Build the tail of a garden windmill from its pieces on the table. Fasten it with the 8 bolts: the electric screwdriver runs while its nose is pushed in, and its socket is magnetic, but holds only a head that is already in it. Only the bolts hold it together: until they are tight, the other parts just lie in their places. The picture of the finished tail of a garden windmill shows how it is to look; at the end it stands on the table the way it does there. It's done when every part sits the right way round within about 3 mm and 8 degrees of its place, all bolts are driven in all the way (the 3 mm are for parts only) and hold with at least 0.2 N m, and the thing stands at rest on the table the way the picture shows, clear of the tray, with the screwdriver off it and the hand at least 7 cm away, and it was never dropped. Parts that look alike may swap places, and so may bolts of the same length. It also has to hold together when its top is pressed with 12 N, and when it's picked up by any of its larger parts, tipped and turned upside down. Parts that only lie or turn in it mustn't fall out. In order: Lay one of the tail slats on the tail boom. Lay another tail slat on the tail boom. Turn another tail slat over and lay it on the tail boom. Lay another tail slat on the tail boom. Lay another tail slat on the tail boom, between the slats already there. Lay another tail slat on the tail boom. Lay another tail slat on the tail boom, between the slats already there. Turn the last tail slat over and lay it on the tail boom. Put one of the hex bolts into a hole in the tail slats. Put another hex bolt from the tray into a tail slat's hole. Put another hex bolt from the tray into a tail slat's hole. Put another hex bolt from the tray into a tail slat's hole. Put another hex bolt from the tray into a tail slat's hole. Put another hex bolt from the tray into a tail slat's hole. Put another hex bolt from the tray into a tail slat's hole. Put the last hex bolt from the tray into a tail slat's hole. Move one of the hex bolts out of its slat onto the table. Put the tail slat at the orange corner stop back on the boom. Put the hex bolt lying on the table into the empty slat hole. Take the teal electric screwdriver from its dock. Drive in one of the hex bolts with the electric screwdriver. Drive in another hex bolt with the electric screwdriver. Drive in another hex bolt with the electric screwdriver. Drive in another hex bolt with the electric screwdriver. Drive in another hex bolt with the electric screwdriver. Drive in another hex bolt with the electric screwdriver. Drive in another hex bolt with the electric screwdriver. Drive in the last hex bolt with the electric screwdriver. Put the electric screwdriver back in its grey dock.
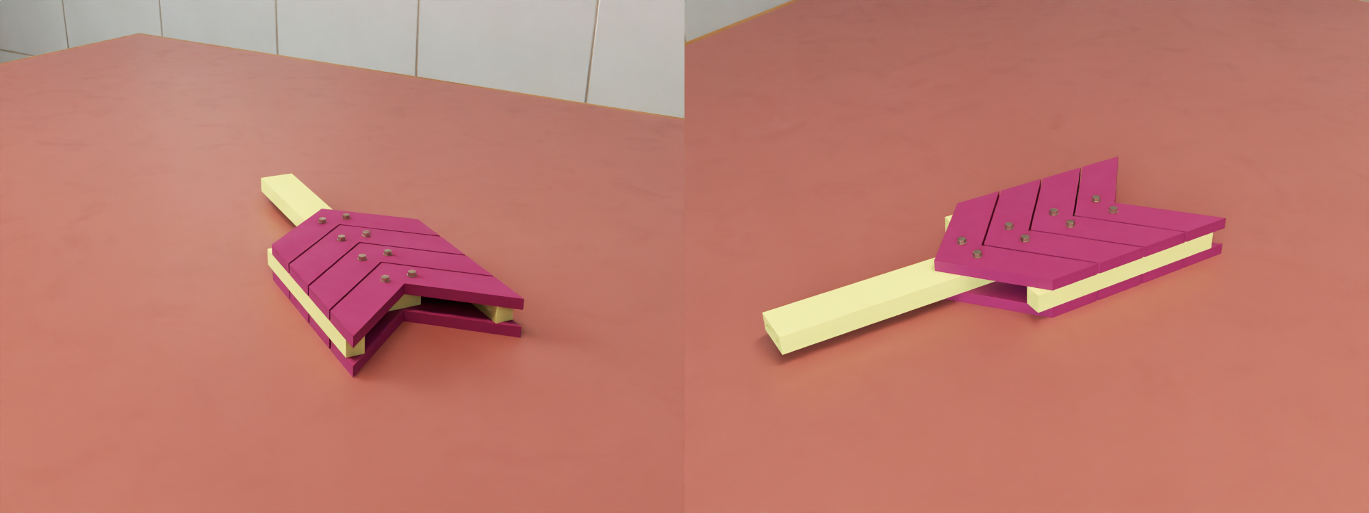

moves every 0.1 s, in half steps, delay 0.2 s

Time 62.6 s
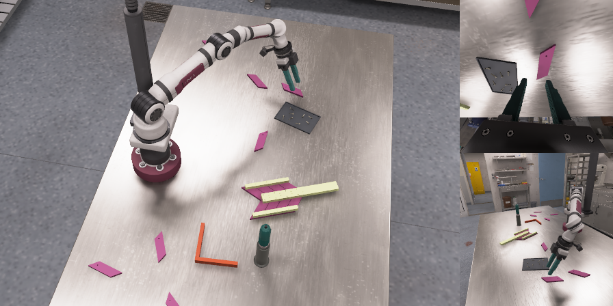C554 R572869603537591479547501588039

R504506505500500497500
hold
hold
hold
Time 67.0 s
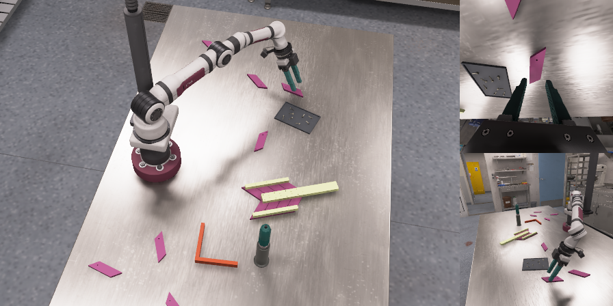C554 R574872606539590479548499588039

R499524496
R498516497
hold
R500502500
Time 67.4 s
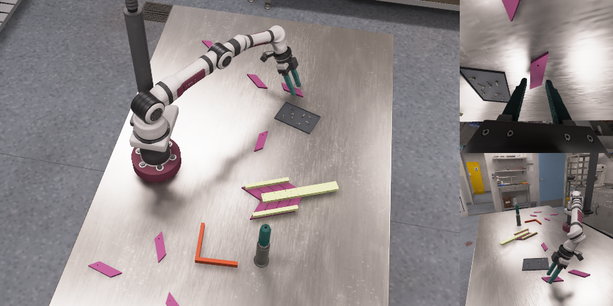C554 R574877605539590479548500588039

hold
R500500500500500500495
hold
hold
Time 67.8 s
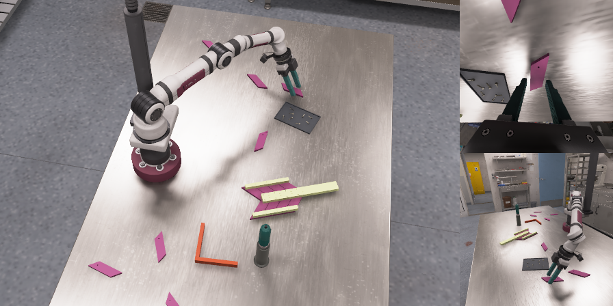C554 R574878605539590479548500588039

R500500500500500500495
hold
R500500500500500500495
hold
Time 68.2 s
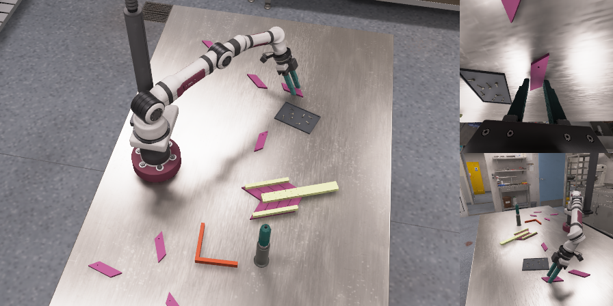C554 R574878605539590479548499588029

R500500500500500500495
hold
R500500500500500500495
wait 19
R499494496
R500484487501504502500
R499472470504514502500
R494462448505522503500
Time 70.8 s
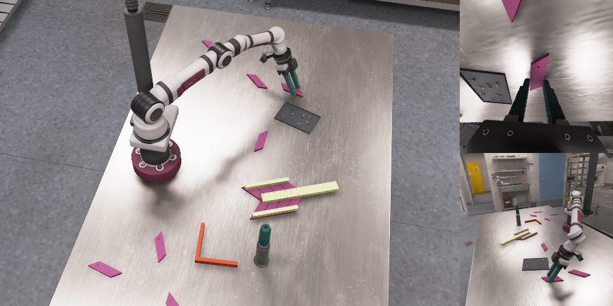C554 R574877604539590479548499588027

R491456428505530506500
R490456413506536508500
R488458402505538506500
R488458395505538506500
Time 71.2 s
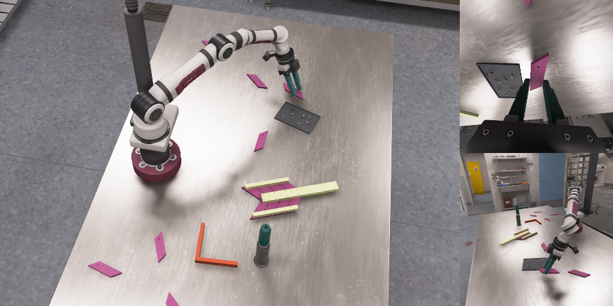C554 R573870594534591478560497580027

R489462391503536507500
R491472389502536506500
R491478389499536506500
R489482391499536506500
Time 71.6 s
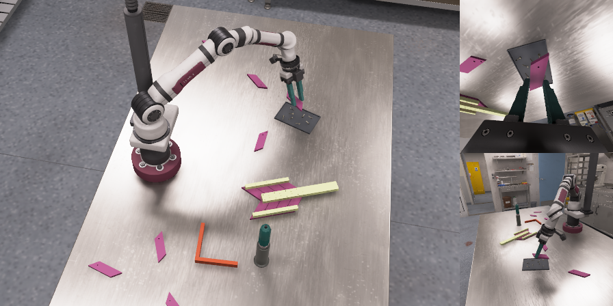C554 R571861572524594475580496560027

R488484389498534504500
R487488390498534504500
R485492392498534504500
R487496390497534502500
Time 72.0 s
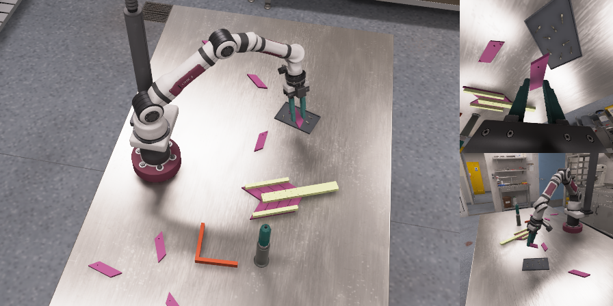C554 R569857548514595471593498538027

R488502389494534502500
R489506391494536502500
R489510391494536502500
R488514389494534502500
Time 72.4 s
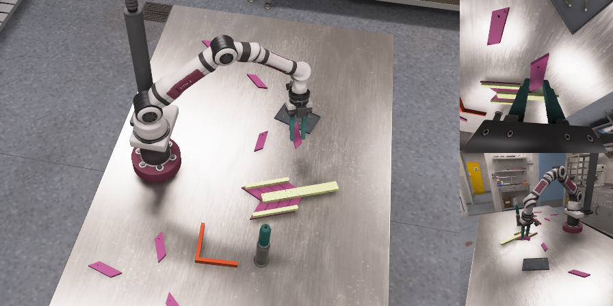C554 R566856525504595468599500514027

R487520390491536502500
R485524392491538502500
R485528394490538500500
R483532398487538500500
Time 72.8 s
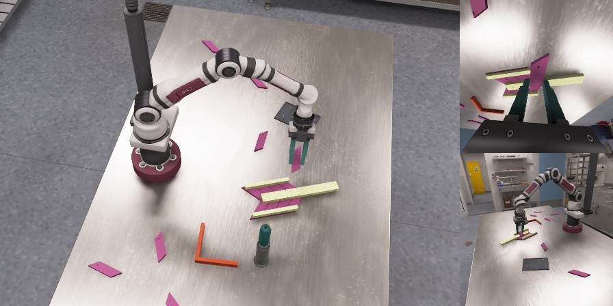C554 R563859501494594465599502487027

R486532412487534500500
R489528429490528500500
R495520453492520499500
hold
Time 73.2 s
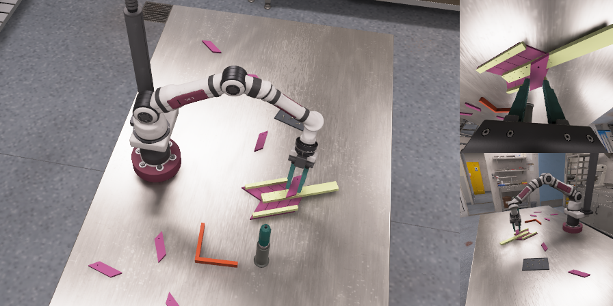C554 R559866478482591462590500457027

R499502496
R500500500
hold
hold
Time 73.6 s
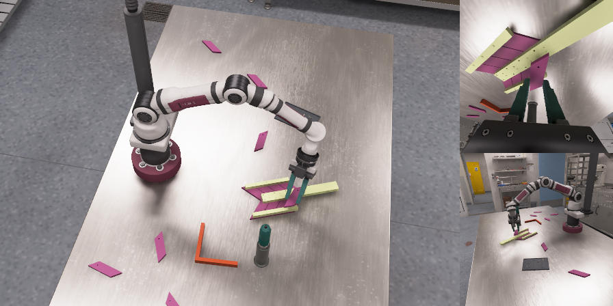C554 R558868474480590460588499452027

hold
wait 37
R503506500
R507512499
R507514499
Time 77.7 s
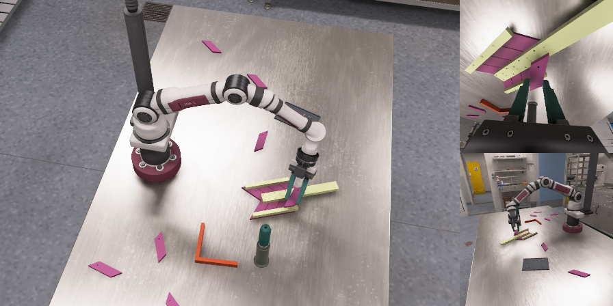C554 R559868474480590460588499452027

R504512499
R500510500
hold
R500504500
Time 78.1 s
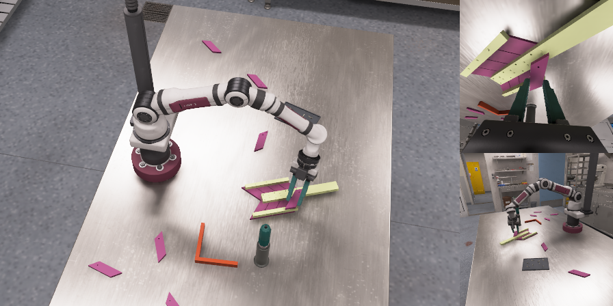C554 R560871474479589460588499452027

R500504500
hold
R500500500500500500515
R500500500500500500507
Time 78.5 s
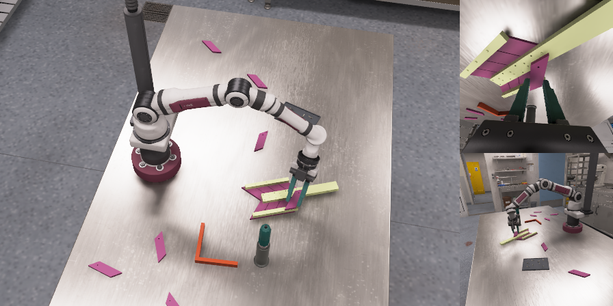C554 R559872474480589460588499452027

hold
hold
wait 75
R498494501
R497488505502498499505
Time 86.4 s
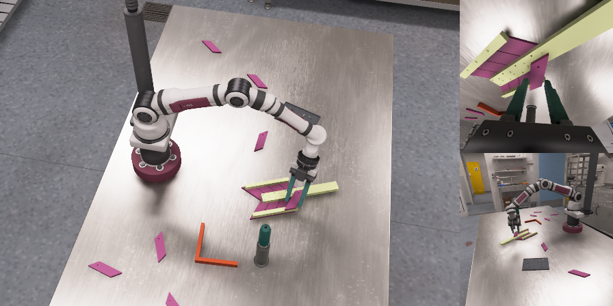C554 R559872474480589460588499452034

R491480517504496502500
R486472534508494504500
R481470559511490504500
R474470582515488506500
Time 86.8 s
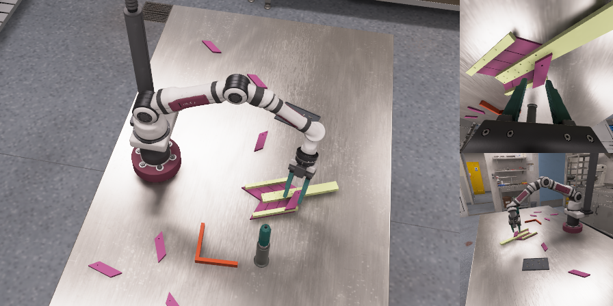C554 R558869476480590462589500454039

R467472593516486507500
R461476598517486509500
R460480601519486508500
R463480601518486506500
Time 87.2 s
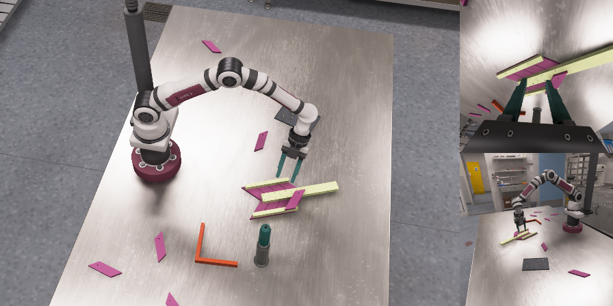C554 R552863494480593469593507463039

R463482601516486507500
R462486602516486507500
R460490604517488505500
R462492607517488505500
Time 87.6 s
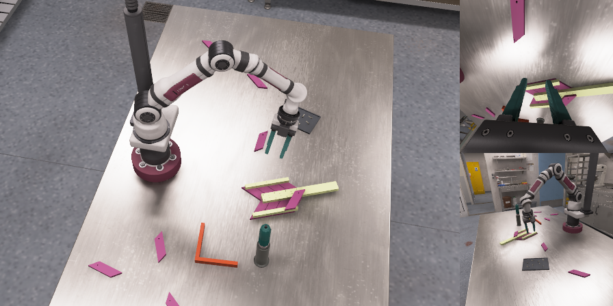C554 R544859516479595477596515475039

R464492608517488505500
R465492610517488505500
R465494610517488505500
R464496608517488502500
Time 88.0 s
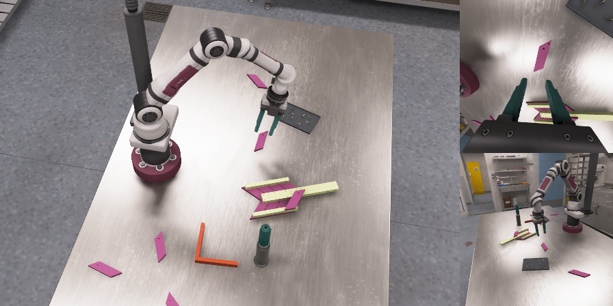C554 R536857538479597485597519487039

R462498607517488502500
R464498606515488503500
R463500601515488503500
R461500598517488502500
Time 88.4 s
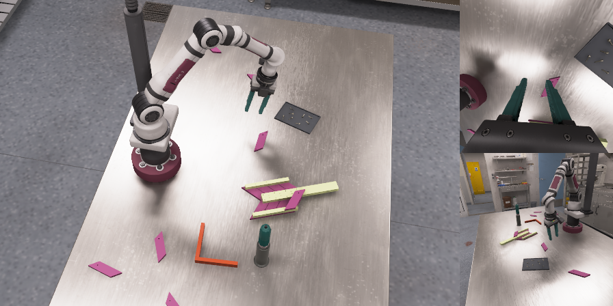C554 R528856561478597493598522498039

R460500601517488502500
R460500604517488502500
R461502605516488500500
R461504605516488500500
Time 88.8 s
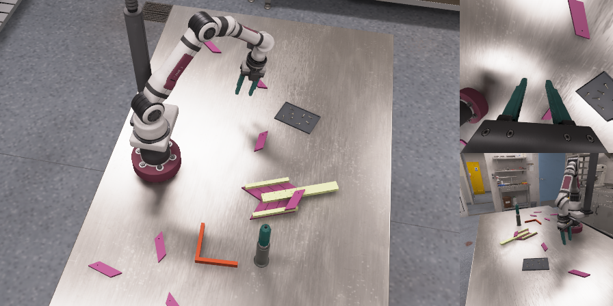C554 R520856583478597501597522510039

R462506607517488499500
R467510609518488501500
R467512609518486501500
R465512610517486499500
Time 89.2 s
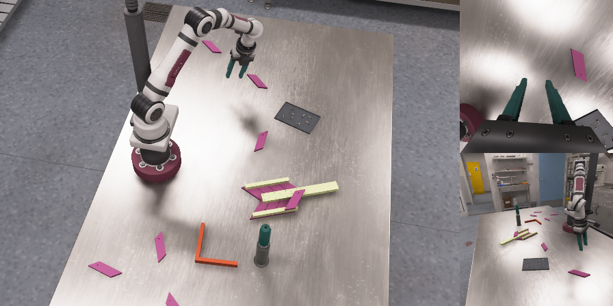C554 R512857606478597509596520521039

R464514608519488498500
R461514605519488498500
R463518604519486498500
R464524603519486498500
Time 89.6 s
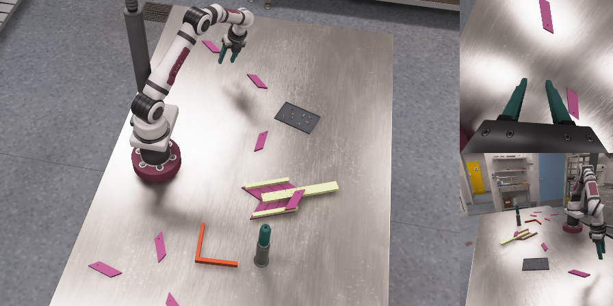C554 R504860629477596517593517533039

R465528600520486497500
R465530597520486497500
R467532596519486495500
R467532593521486494500
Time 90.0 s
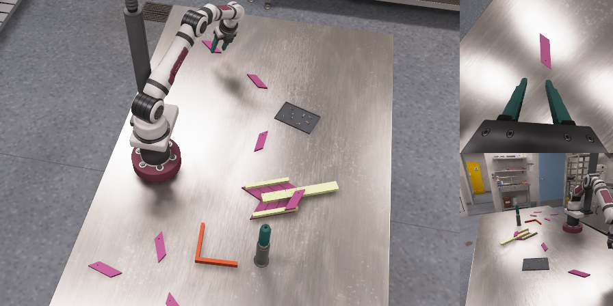C554 R496866652476593527588509546039

R474528580519488495500
R482522561516490498500
R489512537512494498500
hold
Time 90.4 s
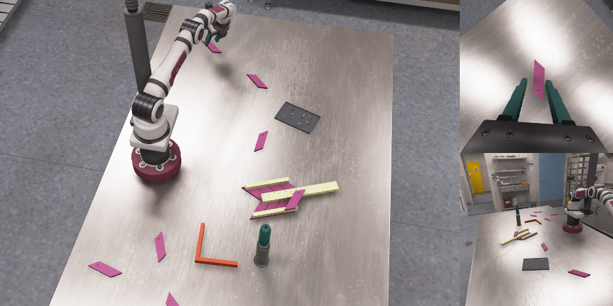C554 R490872667476591534584502554039

R501502504
hold
hold
hold
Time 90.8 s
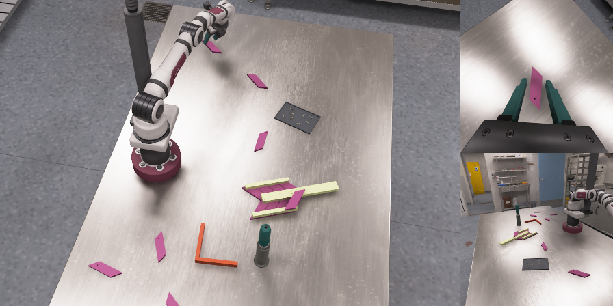C554 R489873671476590536583499556039

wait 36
R500504500
R500514500
R500522500
R498522501
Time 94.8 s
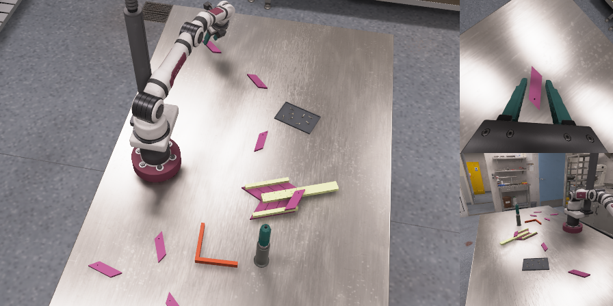C554 R489873671476590537583499556039

R498516501
R500508500
hold
hold
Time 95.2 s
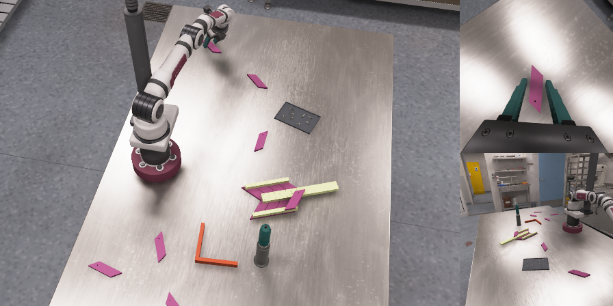C554 R489878671476590537583499556039

R500500500500500500495
hold
hold
R500500500500500500495
hold
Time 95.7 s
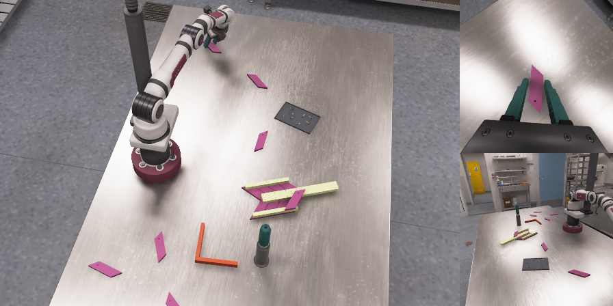C554 R489878671476590537583499556034

R500500500500500500495
hold
R500500500500500500495
hold
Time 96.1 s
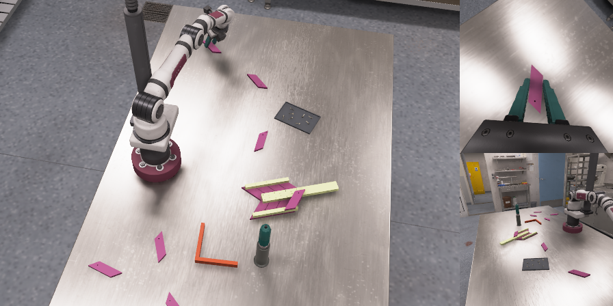C554 R489878671476590537583499556027

R500500500500500500495
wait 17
R502498499
R502492493
R504486486
R509482470499498498500
R516480449499496498500
R519482428498494501500
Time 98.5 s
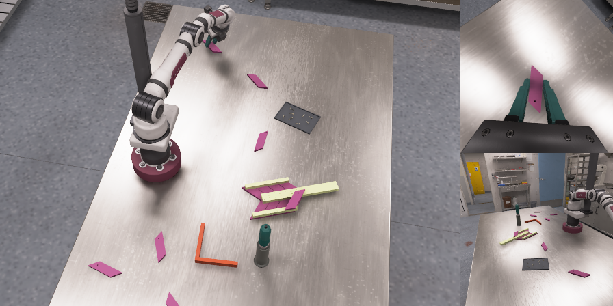C554 R490876669476590537583499556027

R524486414498494501500
R528490403497494500500
R530492397496494501500
R530490397496494501500
